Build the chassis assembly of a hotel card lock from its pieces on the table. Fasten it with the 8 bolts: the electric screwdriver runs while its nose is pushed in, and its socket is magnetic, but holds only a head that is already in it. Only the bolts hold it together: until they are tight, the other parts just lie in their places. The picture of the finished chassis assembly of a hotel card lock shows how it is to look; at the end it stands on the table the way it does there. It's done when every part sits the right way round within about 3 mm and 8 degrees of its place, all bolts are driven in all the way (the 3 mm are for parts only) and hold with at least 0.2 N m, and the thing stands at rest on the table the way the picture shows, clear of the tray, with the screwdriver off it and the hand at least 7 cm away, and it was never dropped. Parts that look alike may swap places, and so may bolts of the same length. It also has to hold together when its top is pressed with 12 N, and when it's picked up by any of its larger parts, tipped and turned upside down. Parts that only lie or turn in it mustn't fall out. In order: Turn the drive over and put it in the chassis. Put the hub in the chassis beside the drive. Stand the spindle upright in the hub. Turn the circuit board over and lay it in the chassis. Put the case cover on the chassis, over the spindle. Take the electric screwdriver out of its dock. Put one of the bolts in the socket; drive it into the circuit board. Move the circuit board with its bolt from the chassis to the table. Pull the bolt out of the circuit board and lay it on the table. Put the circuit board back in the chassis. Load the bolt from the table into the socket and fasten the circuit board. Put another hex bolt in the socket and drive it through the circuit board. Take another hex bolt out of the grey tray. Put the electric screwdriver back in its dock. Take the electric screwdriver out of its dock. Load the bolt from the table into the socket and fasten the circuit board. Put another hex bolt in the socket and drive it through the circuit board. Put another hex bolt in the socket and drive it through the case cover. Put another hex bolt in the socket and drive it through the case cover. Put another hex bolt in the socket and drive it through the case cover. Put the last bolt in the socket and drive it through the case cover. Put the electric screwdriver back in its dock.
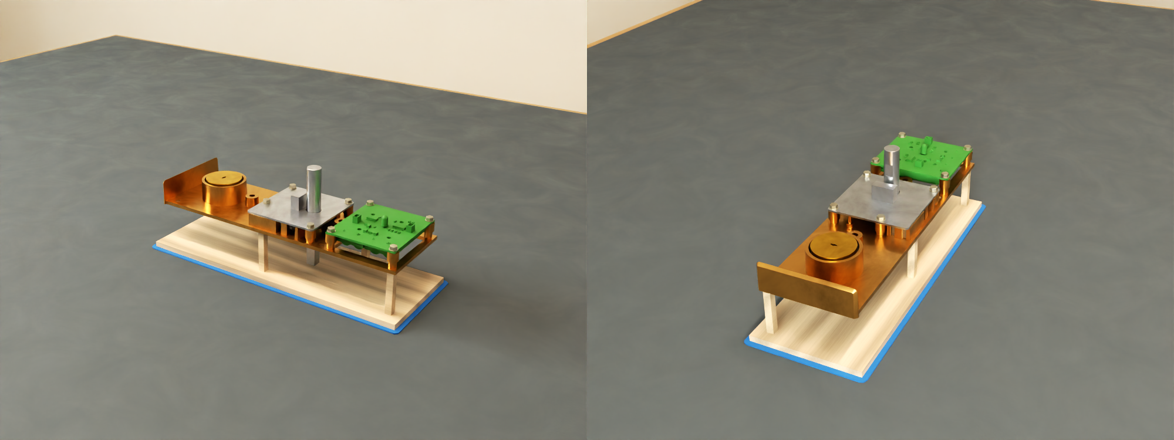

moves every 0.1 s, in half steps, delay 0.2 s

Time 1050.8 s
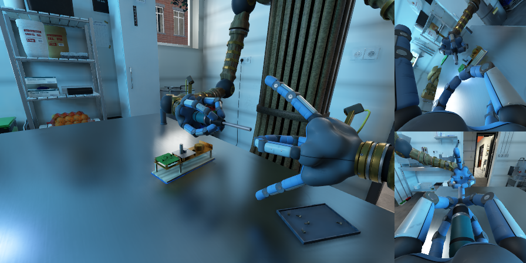C518 R515535384562504422443570458021t500480674i521500673m500521675r480499675e539523518 L538536351442509581582508557000t500509663i635500666m500490663r362500665e653494361

Rt501520487 L501492504514498499500
Rt501520487r528501481 L501494504
Rt501520487
Rt501520487
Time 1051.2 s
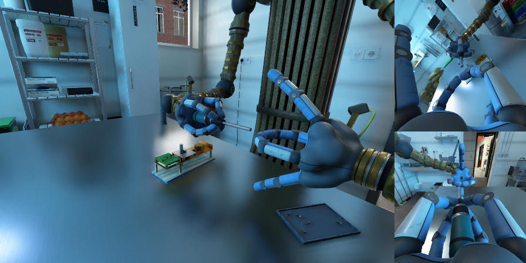C518 R515535384562504422443570458021t500480674i521500673m500521675r480499675e539523518 L538534351441500581581500559000t500509663i635500666m500490663r362500665e651496362

Rt501520487
Rt501520487
Rt501520487
Rt501520487
Rt501520487
Rt501520487
Rt501520487
Rt501520487
Rt501520487
Rt501520487
Rt501520487
Rt501520487
Rt501520487
Rt501520487
Rt501520487
Rt501520487
Rt501520487
Rt501520487
Rt501520487
Rt501520487
Rt501520487
Rt501520487
Rt501520487m503466474
Rt501520487r528500481
Rt501520487
Rt501520487 Lt500498499
Rt501520487
Rt501520487
Rt501520487m502466474
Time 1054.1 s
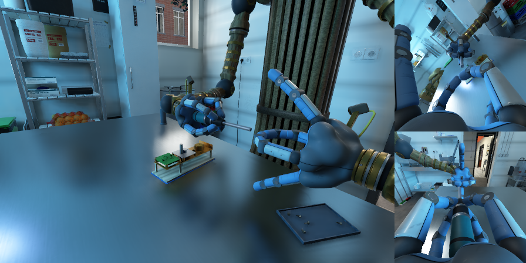C518 R515535384562504422443570458021t500480674i521500673m500521675r480499674e539523518 L538534351441500581581500559000t500509663i635500666m500490663r362500665e651496362

Rt501520487i472500481
Rt501520487
Rt501520487
Rt501520487
Rt501520487
Rt501520487
Rt501520487
Rt501520487
Rt501520487
Rt501520487
Rt501520487
Rt501520487
Rt501520487
Rt501520487
Rt501520487
Rt501520487
Rt501520487
Rt501520487
Rt501520487
Rt501520487
Rt501520487
Rt501520487 Lt500498498
Rt501520487
Rt501520487
Rt501520487 Lm500504498
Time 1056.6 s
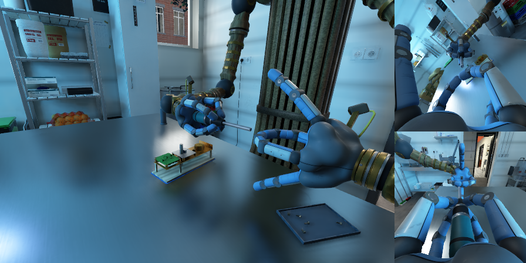C518 R515535384562504422443570458021t500480674i521500673m500521675r480499674e539523518 L538534351441500581581500559000t500509663i635500666m500490663r362500665e651496362

Rt501520487 L496498511t500495496i499500501m500508494r499500499
Rt501520487 L492498524t500491493i495500503m500514490r501500500
Rt501520487 L488500533t500489491i492500505m500517486r503500502
Rt501520487 L487498537i492500505r503500502
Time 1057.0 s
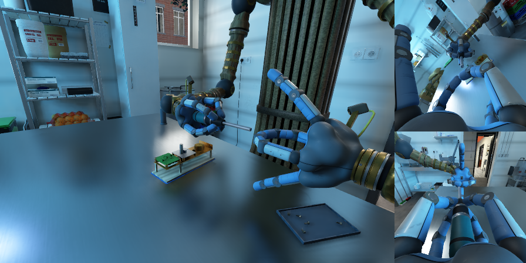C518 R515535384562504422443570458021t500480674i521500673m500521675r480499674e539523518 L538534352441500581581500559000t500509663i634500667m500491663r363500666e651497363

Rt501520487 L488498531i492500505r502500501e500506508
Rt501520487 L492498522t500489491i491500505r501500500
Rt501520487 L493498516r499500499
Rt501520487 L492498514i495500502
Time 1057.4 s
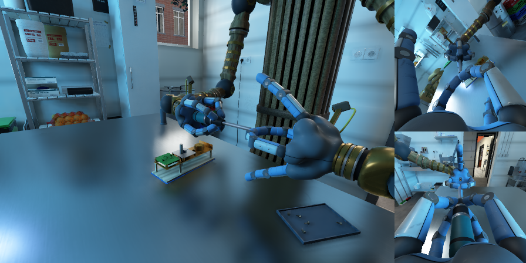C518 R515535384562504422443570458021t500480674i521500673m500521675r480499674e539523518 L535534359441500581581500559000t500509663i624500673m500491663r373500672e652499366

Rt501519487 L492498514i496500502
Rt501519487 L491498518i497500501r495500497
Rt501520487 L489498518
Rt501520488 L489498518
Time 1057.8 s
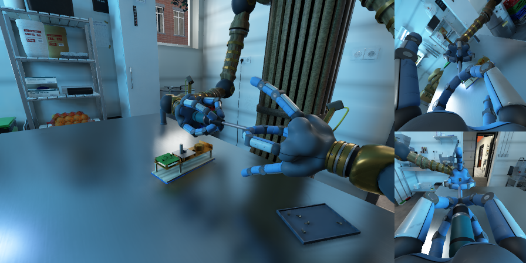C518 R514535384562504422442570458021t500480674i521500673m500520675r480499674e539523518 L533534360441500581581500559000t500509663i618500676m500491663r376500674e652499367

Rt501519488 L492498514i499500500
Rt501520487 L498498509m500517487
Rt501520487 L503498504
Rt501520487 L506498499
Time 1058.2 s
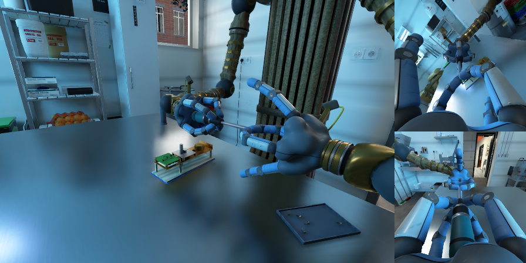C518 R514535384562504422442570458021t500480674i521500673m500520675r480499674e539523518 L533534361441500581581500559000t500509663i615500677m499491663r371500671e652500367

Rt501520487
Rt501520487r529501481 L499498504
Rt501520487
Rt501520487 Lm501516487
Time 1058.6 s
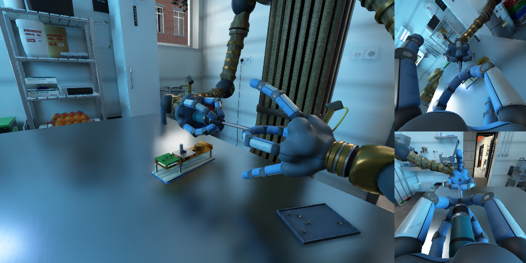C518 R514535384562504422442570458021t500480674i521500673m500520675r480499674e539523518 L534534360441500581581500559000t500509663i615500677m499491663r371500671e652499367

Rt501520487
Rt501520487
Rt501520487
Rt501520487
Rt501520487
Rt501520487 Lm502516488
Rt501520487
Rt501520487
Rt501520487 Lt500488490
Rt501520487
Rt501520487
Rt501520487r529500481
Rt501520487
Rt501520487
Rt501520487
Rt501520487
Rt501520487
Rt501520487
Rt501520487
Rt501520487
Rt501520487
Rt501520487
Rt501520487
Rt501520487
Rt501520487
Rt501520487
Rt501520487
Rt501520487
Rt501520487
Rt501520487
Rt501520487
Rt501520487
Rt501520487
Rt501520487
Rt501520487m501467475
Rt501520487
Rt501520487 Lt500491493m502511492
Rt501520487 Lt500497498m501503498
Rt501520487r529500480 Lt500501500m500499500
Rt501520487 Lt500502500
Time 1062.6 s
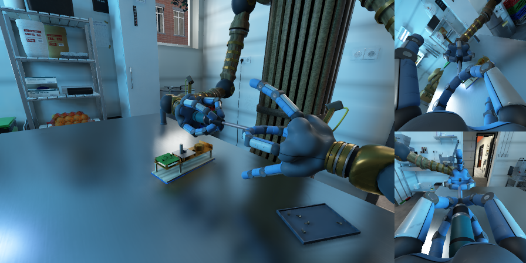C518 R514535384562504422442570458021t500480674i521500673m500520675r480499674e539523518 L534534360441500581581500559000t500509663i615500677m500491663r371500671e652499367

Rt501520487 Lt500503500m500498500
Rt501520487 Lt500503500m500497500
Rt501520487 Lt500507501i509500496m500492501r495500497
Rt501520487 Lt500507501i516500491m501491501r489500492
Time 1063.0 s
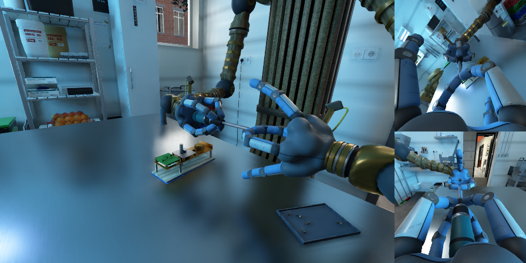C518 R514535384562504422443570458021t500480674i521500673m500520675r480499674e539523518 L534534360441500581581500559002t500511662i615500677m499490662r371500671e652499367

Rt501520487 Lt500504500i517500491m501494501
Rt501520487 Li516500490m500499501r494500495
Rt501520487 L502496502t500499500i513500491m500501500r495500495
Rt501520487 L506496499i511500491r495500496
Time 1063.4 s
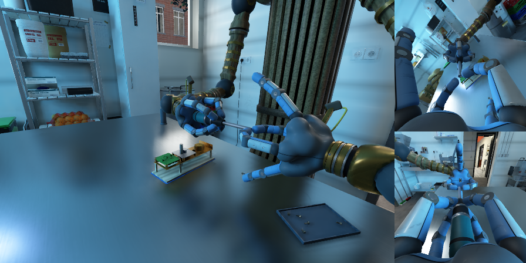C518 R515535384562504422443570458021t500480674i521500673m500520675r480499674e539523518 L533534360441500581581500559016t500518663i634500667m500482663r362500665e652500367

Rt501520487 L509498494i508500494r494500495e498490488
R499496506t501520487 L514498487i505500496
R496496509502500502500t501520487 L517500480496500501500t500497500m500503500r494500495
R490496510503498506500t501520487r529501480 L519500480490502502500t500495500m500505500
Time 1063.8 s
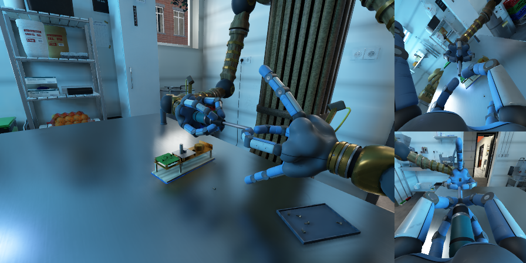C518 R515535384562504422443570458021t500480674i521500673m500520675r480499674e539523518 L535534359441500581581500559014t500517663i646500658m500483663r359500662e653498366

R483494509504494511500t501520487 L519502482485502505500t500495500m500505500
R477492509507492517500t501520487 L515506485477502509500t500495500m500505500
R474488505509488523500t501520487 L514508489469504510500t500495500m500505500
R474488501510486529500t501520487 L513508493465504511500t500495500m500505500e516484487
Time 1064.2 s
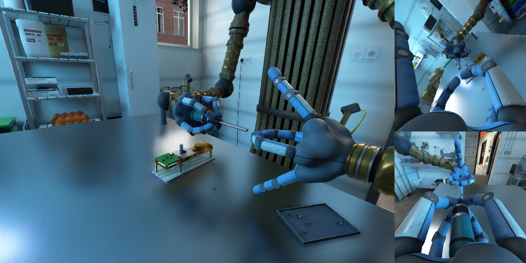C518 R511535385564512424439567458021t500480674i521500673m500520675r480499674e536522517 L539536354442507581581510558003t500511663i643500660m500488663r355500658e654496364

R473486499512484532500t501520487e439480479 L513508493465504511500t500505500i504500496m500497500
R473486497514484532500t501520487 L513510495465506511500
R473486497514484532500t501520487 L511510496465508511500m500496499
R475488497512484532500t501520487 L511510496465508511500i503500497
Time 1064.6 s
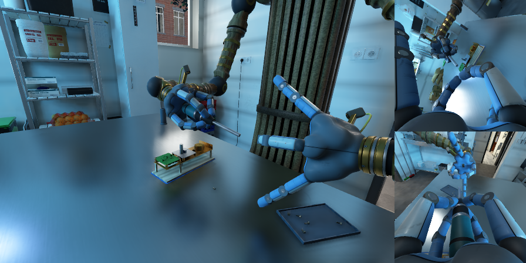C518 R505534385567533434430556456021t500480674i521500673m500520675r480499674e525518512 L542539352443523579581532549004t500512663i643500660m500488663r354500658e658494362

R475488497512486530500t501520487 L511510496465510509500
R475486499512486530500t501520487 L511510496465512509500
R475484499512484532500t501520487 L513508493465512509500i503500497e512484488
R475486499512484532500t501520487 L511508496467512508500
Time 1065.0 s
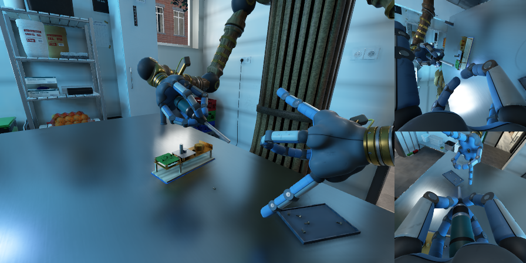C518 R500532384564554446423543452021t500480675i521500673m500520675r480499674e514513507 L544542350447539575581549532008t500514663i642500661m500487663r354500658e662492362

R475488497512484532500t501520487 L511510496467512508500
R477488496512484532500t501520487m502467475 L511512496467514508500i503500497
R477488496514486532500t501520487 L511510494469516508500e508482486
R477488496514486530500t501520487 L511508496469518506500i503500497
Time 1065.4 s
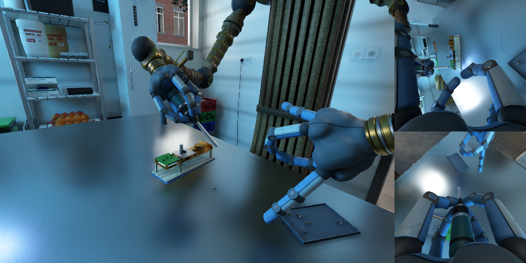C518 R494531383555573459421529446021t500480675i521500674m500520675r480499674e505506501 L547545348450553569579561510008t500514663i641500662m500487663r354500658e665490361

R477488498512484530500t501520487 L511510496469520506500i503500497
R477488498512484532500t501520487 L511510496469520506500i506500494
R477486498512486532500t501520487 L511508496469518506500
R477486498512486532500t501520487 L511506496471520506500
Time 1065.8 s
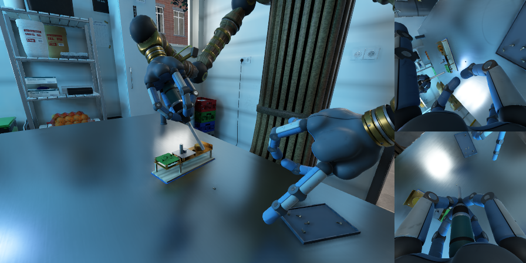C518 R488530383540588473422516439021t500480675i521500674m500520675r480499674e498499495 L549549347457566561575564484008t500514663i639500664m500486663r354500658e668486358

R477488498512484532500t501520487 L512504498470522504500
R477490498512484530500t501520487 L509502496470522502500
R477490498512486530500t501520487 L511502494472522501500e502474477
R477490498512486530500t501520487 L511502496472524501500
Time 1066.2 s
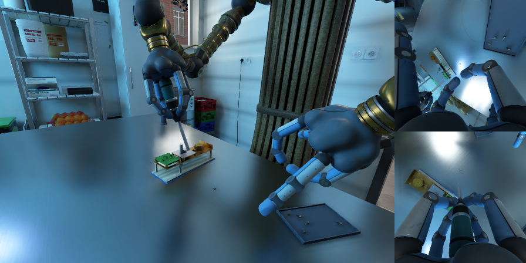C518 R482528382520597485428505431021t500480675i521500674m500520675r480499674e493493490 L552550345463578551568560458008t500514663i640500663m500486663r354500658e670483356

R479492496510486531500t501520487 L511500496472526501500
R484500499509488525500t501520487 L509500496474526501500
R488508500508490519500t501520487m501467475 L509500496475526499500
R494514501504494511500t501520487e495490493 L509500496475526499500
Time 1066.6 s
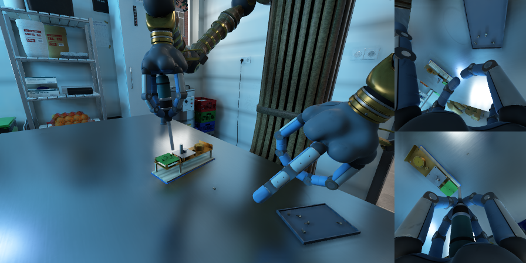C518 R477528381500600494435496424021t500480675i521500674m500520675r480499674e490488485 L555552343471587540556550434008t500514663i640500663m500486663r354500658e671478353

R496516503502498508500t501520487 L511500496475526497500
R499514504t501520487 L511500496475528497500
R501510504t501520487 L511502496477528496500
Rt501520487 L511506496476528494500
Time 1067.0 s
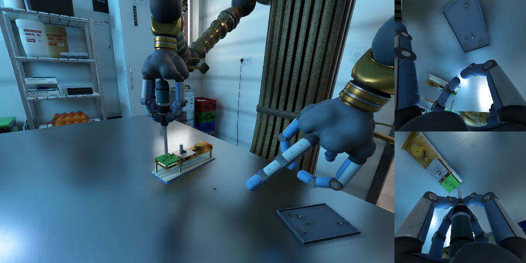C518 R475532381494600497438494422021t500480675i521500674m500520675r480499674e489487485 L557553341479594529541535416008t500514663i640500663m500486663r354500658e671472349

Rt501520487r529500480 L509512496478530494500
Rt501520487 L509520496478530494500
Rt501520486 L510526498480530492500e475478478
Rt501520486 L512528498480530490500
